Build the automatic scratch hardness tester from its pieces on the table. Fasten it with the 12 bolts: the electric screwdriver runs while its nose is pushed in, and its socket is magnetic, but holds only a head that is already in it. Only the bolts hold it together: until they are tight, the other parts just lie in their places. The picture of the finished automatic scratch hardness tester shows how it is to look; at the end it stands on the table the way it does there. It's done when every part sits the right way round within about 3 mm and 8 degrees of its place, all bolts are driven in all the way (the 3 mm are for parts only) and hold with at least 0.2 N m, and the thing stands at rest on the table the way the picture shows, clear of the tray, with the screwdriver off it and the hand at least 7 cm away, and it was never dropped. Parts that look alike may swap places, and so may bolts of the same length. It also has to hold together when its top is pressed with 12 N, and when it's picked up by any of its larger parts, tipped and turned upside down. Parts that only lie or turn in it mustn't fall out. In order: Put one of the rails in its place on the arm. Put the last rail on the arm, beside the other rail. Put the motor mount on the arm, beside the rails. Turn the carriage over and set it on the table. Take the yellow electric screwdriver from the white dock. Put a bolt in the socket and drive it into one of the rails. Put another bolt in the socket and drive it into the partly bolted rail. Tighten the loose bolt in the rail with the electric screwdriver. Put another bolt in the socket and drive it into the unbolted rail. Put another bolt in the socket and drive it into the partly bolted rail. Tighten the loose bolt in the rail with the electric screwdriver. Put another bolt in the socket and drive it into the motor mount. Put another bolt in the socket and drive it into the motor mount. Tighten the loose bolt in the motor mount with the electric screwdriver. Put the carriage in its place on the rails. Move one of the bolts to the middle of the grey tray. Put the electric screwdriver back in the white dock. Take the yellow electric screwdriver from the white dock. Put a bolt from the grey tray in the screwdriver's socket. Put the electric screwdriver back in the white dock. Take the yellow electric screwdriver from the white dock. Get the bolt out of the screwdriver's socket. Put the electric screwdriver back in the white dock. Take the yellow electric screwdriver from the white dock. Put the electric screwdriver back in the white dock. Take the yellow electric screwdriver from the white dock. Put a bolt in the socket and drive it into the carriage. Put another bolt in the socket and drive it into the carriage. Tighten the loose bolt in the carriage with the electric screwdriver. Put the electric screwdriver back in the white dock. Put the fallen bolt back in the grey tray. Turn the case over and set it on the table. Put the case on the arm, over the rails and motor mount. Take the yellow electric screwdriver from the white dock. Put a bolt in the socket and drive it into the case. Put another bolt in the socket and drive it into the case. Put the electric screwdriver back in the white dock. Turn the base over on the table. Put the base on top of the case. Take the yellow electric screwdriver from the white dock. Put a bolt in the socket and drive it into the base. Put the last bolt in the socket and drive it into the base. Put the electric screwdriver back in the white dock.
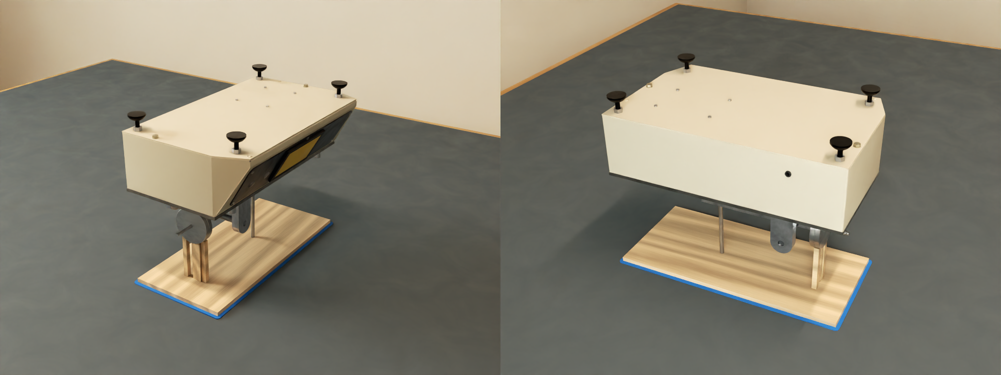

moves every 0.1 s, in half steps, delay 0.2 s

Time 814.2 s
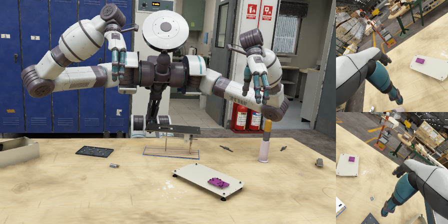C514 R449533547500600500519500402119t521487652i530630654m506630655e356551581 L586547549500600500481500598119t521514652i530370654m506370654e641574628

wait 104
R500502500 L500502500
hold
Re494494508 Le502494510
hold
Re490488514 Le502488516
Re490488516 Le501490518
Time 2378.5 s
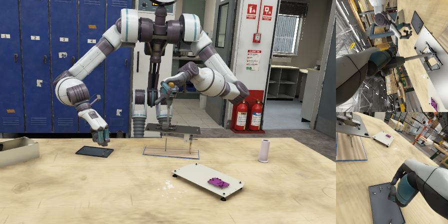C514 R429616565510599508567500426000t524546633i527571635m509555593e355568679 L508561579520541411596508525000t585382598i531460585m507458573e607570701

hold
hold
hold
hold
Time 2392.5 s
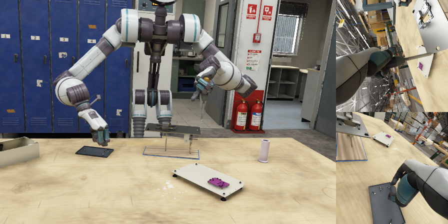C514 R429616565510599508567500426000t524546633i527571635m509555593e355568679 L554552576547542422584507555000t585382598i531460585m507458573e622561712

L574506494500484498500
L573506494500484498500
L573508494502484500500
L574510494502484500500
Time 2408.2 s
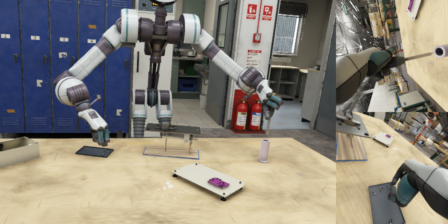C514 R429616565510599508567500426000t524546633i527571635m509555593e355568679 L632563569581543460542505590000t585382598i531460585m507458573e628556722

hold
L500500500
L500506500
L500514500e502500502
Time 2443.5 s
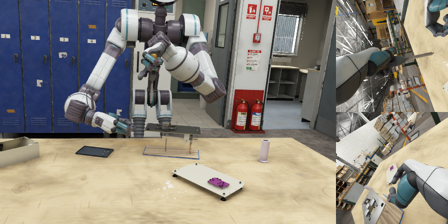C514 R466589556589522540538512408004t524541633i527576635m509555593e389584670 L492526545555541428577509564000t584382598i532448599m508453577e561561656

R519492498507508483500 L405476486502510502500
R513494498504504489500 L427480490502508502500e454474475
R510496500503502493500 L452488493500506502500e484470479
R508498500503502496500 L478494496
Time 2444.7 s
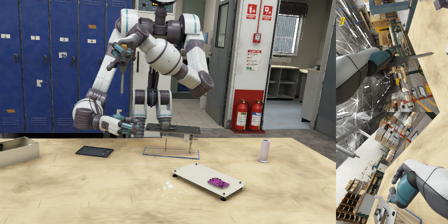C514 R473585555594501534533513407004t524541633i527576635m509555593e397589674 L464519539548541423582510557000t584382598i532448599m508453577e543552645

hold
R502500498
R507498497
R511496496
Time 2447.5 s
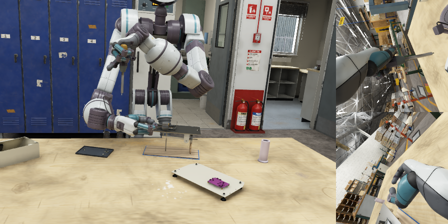C514 R489583549594501534533513407004t524541633i527576635m509555593e407588667 L464519539549541423582509557000t584382598i532448599m508453577e543552645

hold
hold
hold
hold
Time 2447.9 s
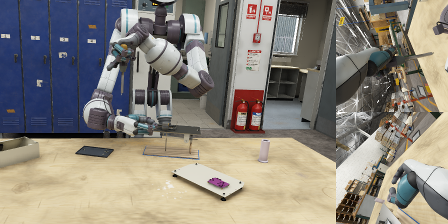C514 R489583549594501534533513407004t524541633i527576635m509555593e407588667 L464519539549541423582509557000t584382598i532448599m508453577e543552645

hold
hold
hold
hold
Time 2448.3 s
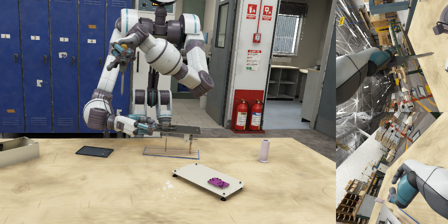C514 R489583549594501534533513407004t524541633i527576635m509555593e407588667 L464519539549541423582509557000t584382598i532448599m508453577e543552645

hold
hold
hold
hold
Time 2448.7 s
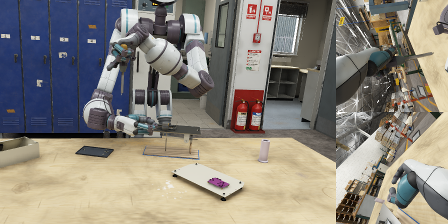C514 R489583549594501534533513407004t524541633i527576635m509555593e407588667 L464519539549541423582509557000t584382598i532448599m508453577e543552645

hold
hold
hold
hold
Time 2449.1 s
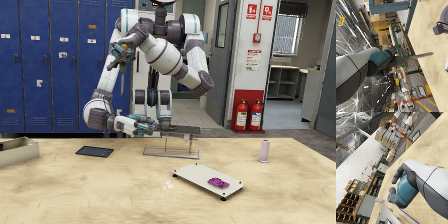C514 R489583549594501534533513407004t524541633i527576635m509555593e407588667 L464519539549541423582509557000t584382598i532448599m508453577e543552645

hold
hold
hold
hold
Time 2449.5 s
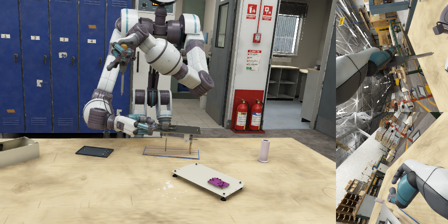C514 R489583549594501534533513407004t524541633i527576635m509555593e407588667 L464519539549541423582509557000t584382598i532448599m508453577e543552645

hold
hold
hold
hold
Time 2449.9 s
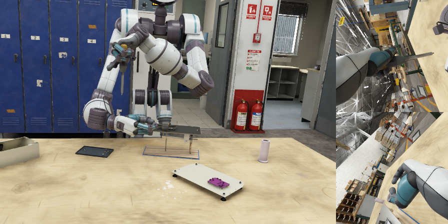C514 R489583549594501534533513407004t524541633i527576635m509555593e407588667 L464519539549541423582509557000t584382598i532448599m508453577e543552645

hold
hold
hold
hold
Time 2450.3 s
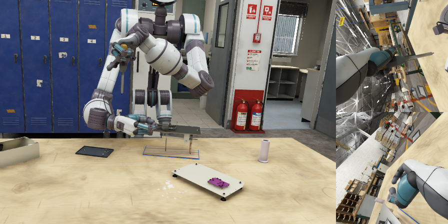C514 R489583549594501534533513407004t524541633i527576635m509555593e407588667 L464519539549541423582509557000t584382598i532448599m508453577e543552645

hold
hold
hold
hold
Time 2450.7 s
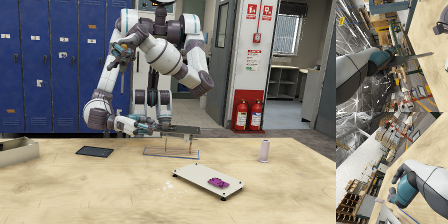C514 R489583549594501534533513407004t524541633i527576635m509555593e407588667 L464519539549541423582509557000t584382598i532448599m508453577e543552645

hold
hold
hold
hold
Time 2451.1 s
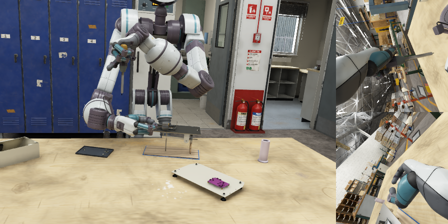C514 R489583549594501534533513407004t524541633i527576635m509555593e407588667 L464519539549541423582509557000t584382598i532448599m508453577e543552645

hold
hold
hold
hold
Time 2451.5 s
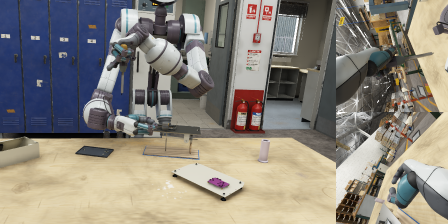C514 R489583549594501534533513407004t524541633i527576635m509555593e407588667 L464519539549541423582509557000t584382598i532448599m508453577e543552645

hold
hold
hold
hold
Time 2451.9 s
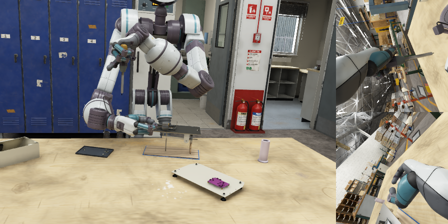C514 R489583549594501534533513407004t524541633i527576635m509555593e407588667 L464519539549541423582509557000t584382598i532448599m508453577e543552645

hold
hold
hold
hold
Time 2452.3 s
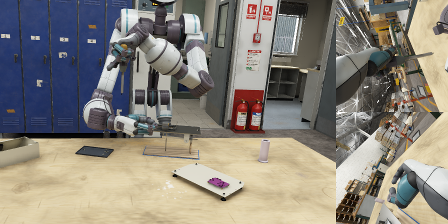C514 R489583549594501534533513407004t524541633i527576635m509555593e407588667 L464519539549541423582509557000t584382598i532448599m508453577e543552645

hold
hold
hold
hold
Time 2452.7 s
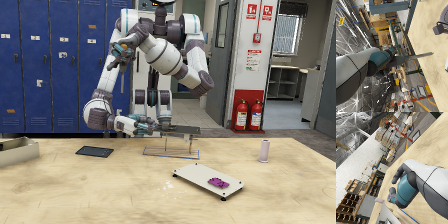C514 R489583549594501534533513407004t524541633i527576635m509555593e407588667 L464519539549541423582509557000t584382598i532448599m508453577e543552645

hold
hold
hold
hold
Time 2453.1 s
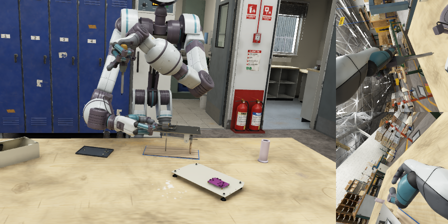C514 R489583549594501534533513407004t524541633i527576635m509555593e407588667 L464519539549541423582509557000t584382598i532448599m508453577e543552645

hold
hold
hold
hold
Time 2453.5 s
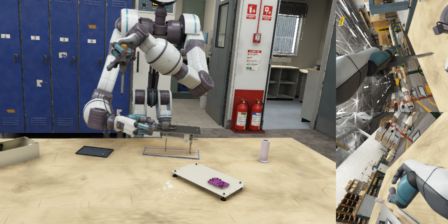C514 R489583549594501534533513407004t524541633i527576635m509555593e407588667 L464519539549541423582509557000t584382598i532448599m508453577e543552645

hold
hold
hold
hold
